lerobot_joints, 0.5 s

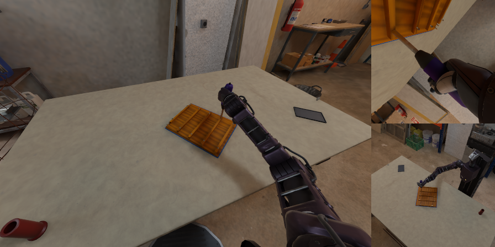R joints 44 38 -33 98 3 -58 -45, 659 -283 160, 67 -72 -17, 70 69 -20, 0, tips 13 44 99, 19 46 102, 4 29 99, -10 41 102, -22 38 89. Torso joints 550. Base. Head -5 45. Camera 131 -9 513, 70 -6 -71, -9 -100 0
{"j1.pos": 43.5, "j2.pos": 37.9, "j3.pos": -33.1, "j4.pos": 97.9, "j5.pos": 3.3, "j6.pos": -58.2, "j7.pos": -45.5, "grip.pos": 0, "thumb_x.pos": 12.8, "thumb_y.pos": 44.3, "thumb_z.pos": 99.1, "index_x.pos": 18.6, "index_y.pos": 46.1, "index_z.pos": 102.1, "middle_x.pos": 4.3, "middle_y.pos": 29.1, "middle_z.pos": 98.7, "ring_x.pos": -10.3, "ring_y.pos": 41.2, "ring_z.pos": 102.2, "little_x.pos": -21.5, "little_y.pos": 37.8, "little_z.pos": 88.7, "t1.pos": 549.7, "forward.pos": 0.0, "left.pos": 0.0, "turn_left.pos": 0.0, "pan.pos": -5.2, "tilt.pos": 45.5}

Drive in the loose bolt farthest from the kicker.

{"j1.pos": 43.2, "j2.pos": 37.9, "j3.pos": -33.3, "j4.pos": 97.8, "j5.pos": 3.0, "j6.pos": -58.0, "j7.pos": -45.4, "grip.pos": 0, "thumb_x.pos": 19.8, "thumb_y.pos": 62.8, "thumb_z.pos": 88.4, "index_x.pos": 16.3, "index_y.pos": 28.5, "index_z.pos": 92.4, "middle_x.pos": 4.5, "middle_y.pos": 27.7, "middle_z.pos": 97.6, "ring_x.pos": -10.3, "ring_y.pos": 41.1, "ring_z.pos": 102.2, "little_x.pos": -20.5, "little_y.pos": 36.5, "little_z.pos": 88.6, "t1.pos": 549.5, "forward.pos": 0.1, "left.pos": 0.0, "turn_left.pos": 0.0, "pan.pos": -5.2, "tilt.pos": 45.5}
